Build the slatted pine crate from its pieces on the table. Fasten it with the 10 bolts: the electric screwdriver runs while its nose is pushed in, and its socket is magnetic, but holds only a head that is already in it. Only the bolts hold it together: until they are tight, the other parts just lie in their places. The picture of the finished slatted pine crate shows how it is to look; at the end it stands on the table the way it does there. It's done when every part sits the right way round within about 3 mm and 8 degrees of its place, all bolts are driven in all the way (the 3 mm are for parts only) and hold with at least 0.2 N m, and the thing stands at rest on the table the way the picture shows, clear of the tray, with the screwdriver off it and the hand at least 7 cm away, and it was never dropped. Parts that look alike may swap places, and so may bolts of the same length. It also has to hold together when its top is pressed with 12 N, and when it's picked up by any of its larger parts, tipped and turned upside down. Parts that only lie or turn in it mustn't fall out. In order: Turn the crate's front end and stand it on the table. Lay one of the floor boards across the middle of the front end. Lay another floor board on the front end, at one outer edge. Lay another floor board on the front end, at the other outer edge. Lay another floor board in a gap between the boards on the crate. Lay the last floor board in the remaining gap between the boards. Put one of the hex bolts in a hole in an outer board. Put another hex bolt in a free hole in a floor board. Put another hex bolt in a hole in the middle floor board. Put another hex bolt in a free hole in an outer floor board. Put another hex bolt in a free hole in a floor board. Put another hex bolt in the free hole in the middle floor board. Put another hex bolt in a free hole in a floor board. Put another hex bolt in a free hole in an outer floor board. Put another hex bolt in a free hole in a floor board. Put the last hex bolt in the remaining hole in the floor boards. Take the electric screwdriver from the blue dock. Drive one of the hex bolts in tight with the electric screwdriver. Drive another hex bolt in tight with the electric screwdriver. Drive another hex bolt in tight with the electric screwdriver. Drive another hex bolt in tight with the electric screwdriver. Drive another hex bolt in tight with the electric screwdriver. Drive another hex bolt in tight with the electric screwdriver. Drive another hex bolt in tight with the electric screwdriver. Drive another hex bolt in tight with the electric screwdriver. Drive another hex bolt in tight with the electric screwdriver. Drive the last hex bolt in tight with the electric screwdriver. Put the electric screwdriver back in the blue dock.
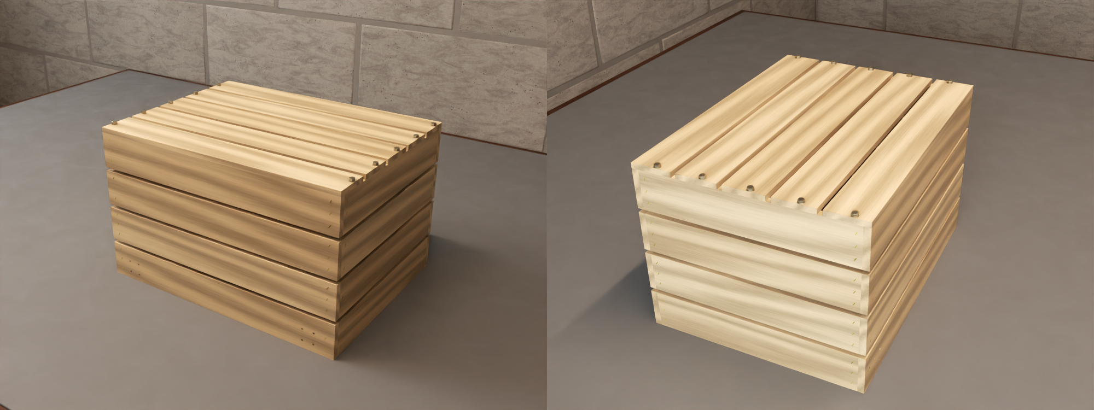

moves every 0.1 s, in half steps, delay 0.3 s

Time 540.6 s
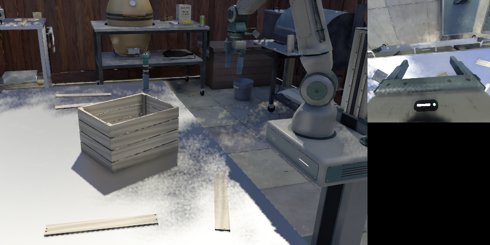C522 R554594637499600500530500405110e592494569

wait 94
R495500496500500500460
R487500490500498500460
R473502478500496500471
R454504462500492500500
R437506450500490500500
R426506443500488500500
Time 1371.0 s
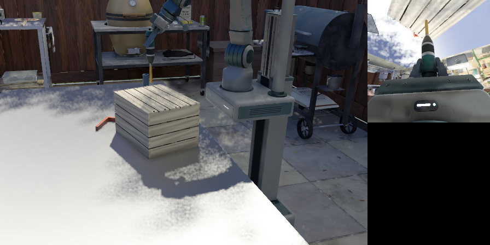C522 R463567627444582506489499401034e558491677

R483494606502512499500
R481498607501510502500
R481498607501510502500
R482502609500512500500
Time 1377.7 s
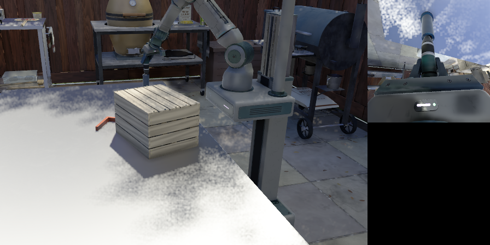C522 R440623792456581539435501424034e510517720

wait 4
R500520500499500498526
hold
hold
hold
R502496496
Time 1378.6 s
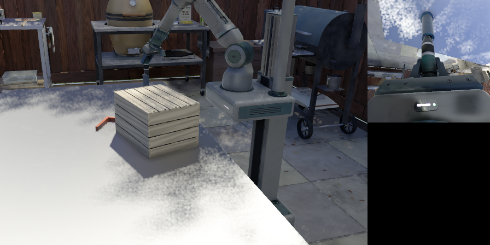C522 R440623792456581539435501424039e510517720

R505490494
R510480490
R519464483
R525450476
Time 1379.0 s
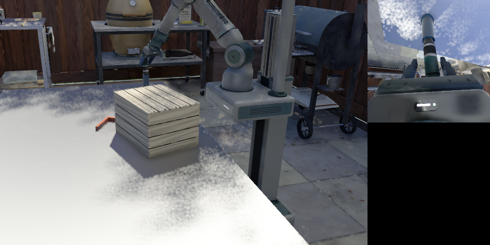C522 R440625792456581538435501424060e509518721

R529436475
R532430476
R527438479e527468449
R521450484
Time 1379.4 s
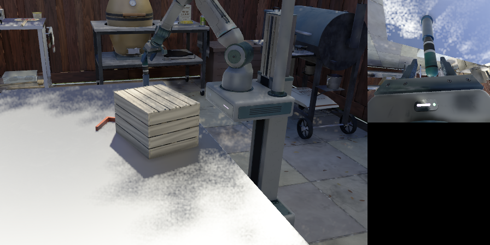C522 R444618789456581538435501424060e513513716

R513466487
R510476493
R508484497
R503490498
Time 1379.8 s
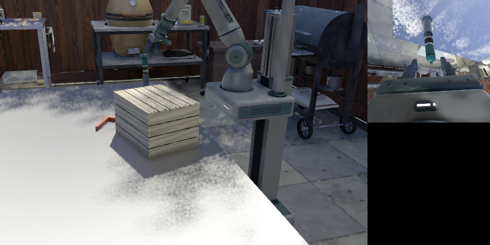C522 R449605784456581538435500424060e519505705

R502492499
hold
R500498500
hold
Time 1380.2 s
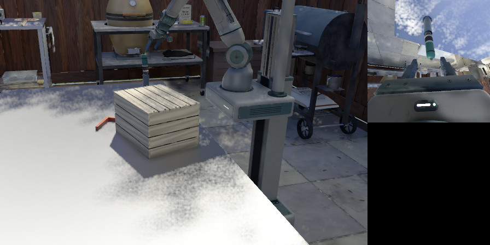C522 R451601783456581538435500424060e522504703

hold
hold
hold
hold
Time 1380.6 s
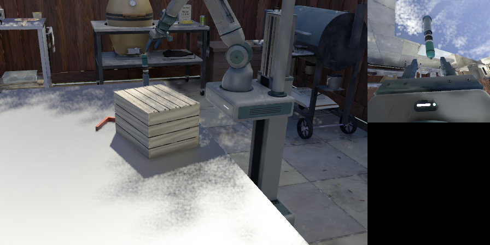C522 R451600783456581538435500424060e522503702

hold
hold
hold
hold
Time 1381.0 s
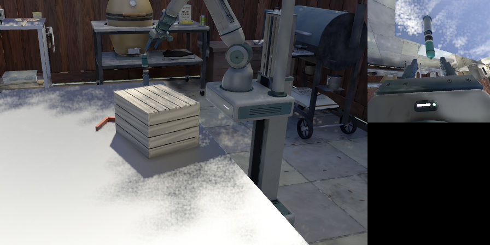C522 R451600783456581538435501424060e522503702

hold
hold
hold
hold
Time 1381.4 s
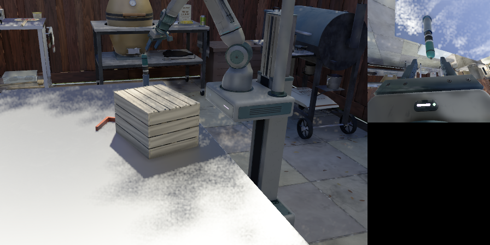C522 R451600783456581538435501424060e522503702

done
